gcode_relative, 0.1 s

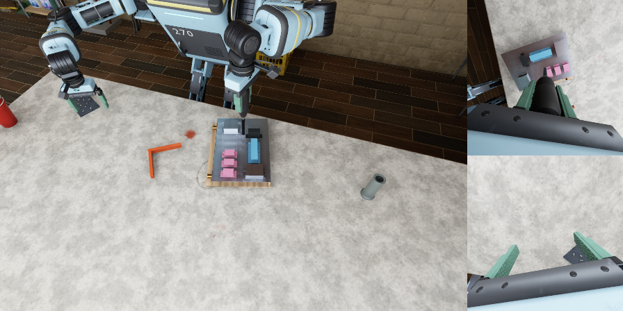R 549 -275 120, 0 0 -100, 45 -89 0, 110. L 518 365 295, 0 0 -100, 97 -22 0, 37. Base. Camera 1093 564 857, -55 -23 -81, -34 94 -3

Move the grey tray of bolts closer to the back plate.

T1 G91 G1 X-9.7 Y-18.4 Z-6.6 A0.0 B0.0 C3.2 S109.7
T2 G91 G1 X0.0 Y0.0 Z0.0 A0.0 B0.0 C0.0 S27.3
